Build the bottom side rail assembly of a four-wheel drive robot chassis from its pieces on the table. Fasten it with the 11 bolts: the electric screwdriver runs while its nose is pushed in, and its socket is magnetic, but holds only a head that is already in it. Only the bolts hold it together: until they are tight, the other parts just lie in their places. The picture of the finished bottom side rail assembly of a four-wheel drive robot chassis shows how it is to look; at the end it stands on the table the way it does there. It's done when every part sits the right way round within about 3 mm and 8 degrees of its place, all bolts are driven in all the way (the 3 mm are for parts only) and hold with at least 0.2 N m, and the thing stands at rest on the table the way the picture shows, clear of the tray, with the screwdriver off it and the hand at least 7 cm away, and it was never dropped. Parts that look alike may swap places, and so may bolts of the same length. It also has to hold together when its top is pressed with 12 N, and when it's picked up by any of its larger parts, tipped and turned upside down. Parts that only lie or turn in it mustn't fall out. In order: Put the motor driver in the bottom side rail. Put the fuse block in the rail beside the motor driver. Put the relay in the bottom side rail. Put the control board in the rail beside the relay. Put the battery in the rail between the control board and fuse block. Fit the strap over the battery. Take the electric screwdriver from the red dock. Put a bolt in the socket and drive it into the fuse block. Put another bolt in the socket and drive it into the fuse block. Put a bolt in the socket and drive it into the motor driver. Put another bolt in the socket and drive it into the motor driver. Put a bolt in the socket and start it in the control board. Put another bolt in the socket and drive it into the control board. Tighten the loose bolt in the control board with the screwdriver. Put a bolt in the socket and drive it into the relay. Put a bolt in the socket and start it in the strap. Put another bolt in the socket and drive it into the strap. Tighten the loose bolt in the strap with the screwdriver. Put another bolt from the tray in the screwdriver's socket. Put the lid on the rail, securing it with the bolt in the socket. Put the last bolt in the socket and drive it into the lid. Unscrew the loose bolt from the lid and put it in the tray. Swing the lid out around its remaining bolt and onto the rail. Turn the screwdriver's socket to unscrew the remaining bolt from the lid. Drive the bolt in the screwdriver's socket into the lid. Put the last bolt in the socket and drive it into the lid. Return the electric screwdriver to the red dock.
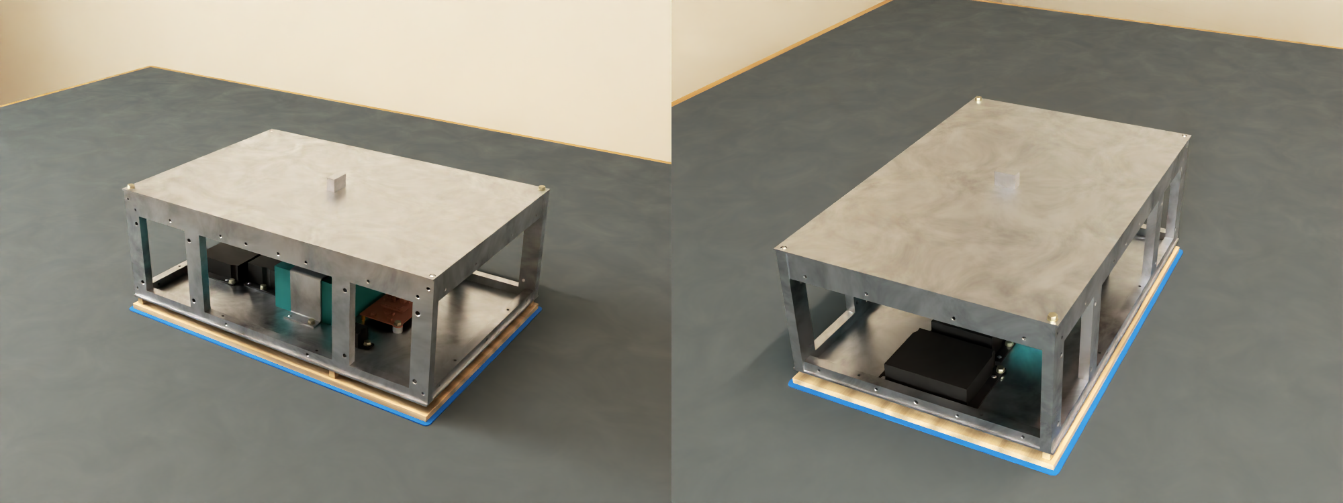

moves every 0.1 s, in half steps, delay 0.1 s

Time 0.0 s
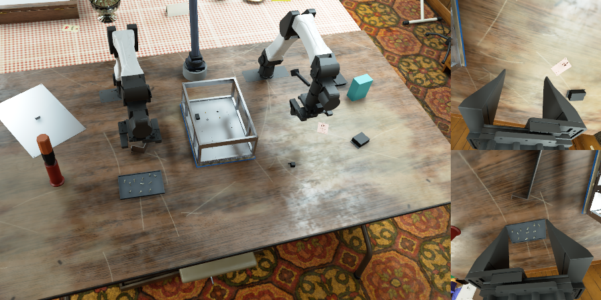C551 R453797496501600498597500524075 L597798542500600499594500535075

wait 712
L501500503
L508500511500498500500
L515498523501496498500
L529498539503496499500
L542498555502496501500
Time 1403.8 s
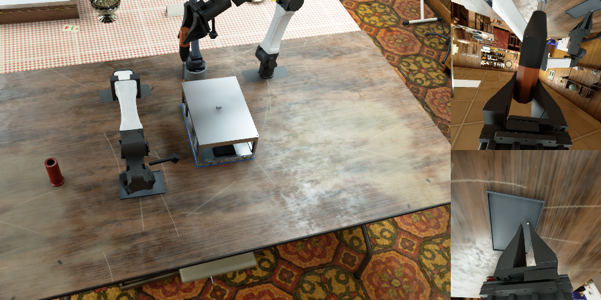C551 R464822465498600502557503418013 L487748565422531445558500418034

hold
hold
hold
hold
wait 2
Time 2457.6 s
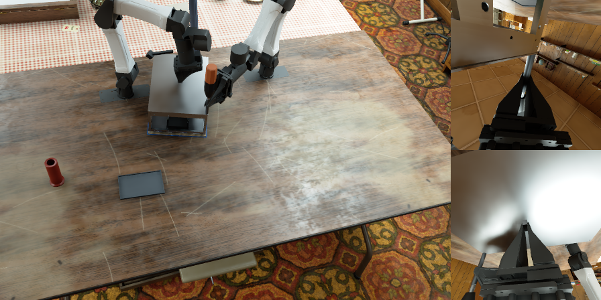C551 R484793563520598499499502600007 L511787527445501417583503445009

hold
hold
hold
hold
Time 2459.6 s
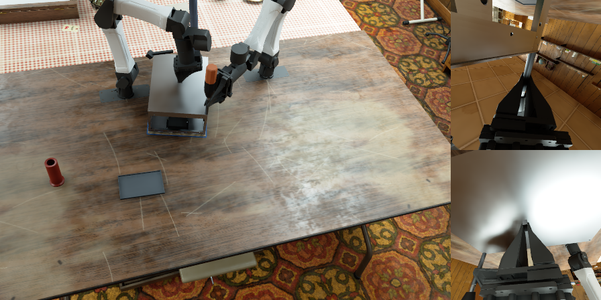C551 R484793564520598499499502600007 L511786527445501417583503445009

R523484494496498487500 L503494499496500498500
L500496500
hold
hold
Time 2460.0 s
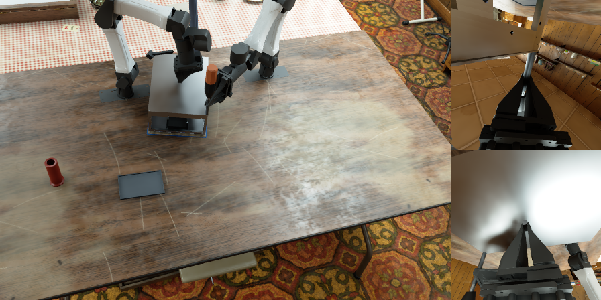C551 R484793563520598499499501600007 L511787527445501416584504445009

hold
hold
hold
hold
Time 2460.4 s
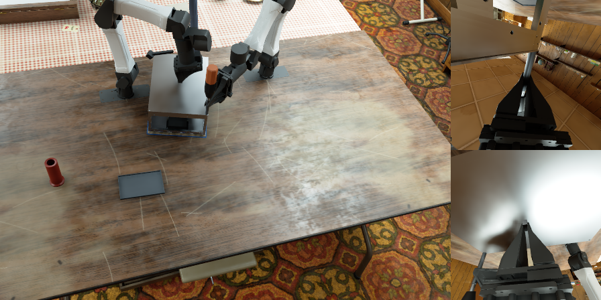C551 R484793563520598499499501600007 L511787527445501416584504445009

hold
hold
hold
hold
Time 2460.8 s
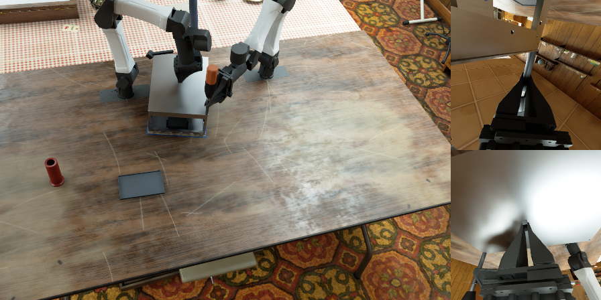C551 R484793564520598499499501600007 L511787527445501416584504445009

hold
hold
hold
hold
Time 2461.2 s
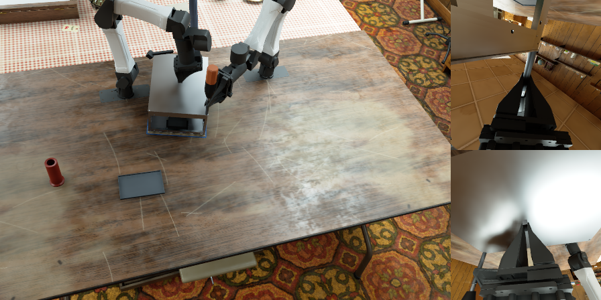C551 R484793564520598499499501600007 L511787527445501416584505445009

hold
hold
hold
hold
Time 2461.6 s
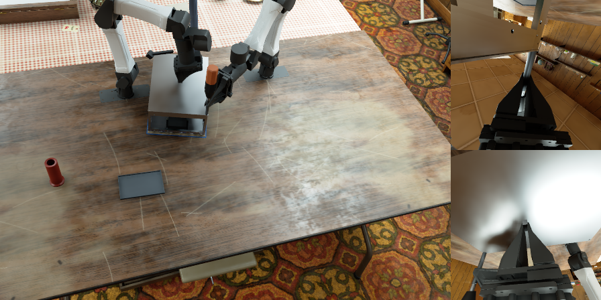C551 R484793564520598499499501600007 L511787527445501416584505445009

hold
hold
hold
hold
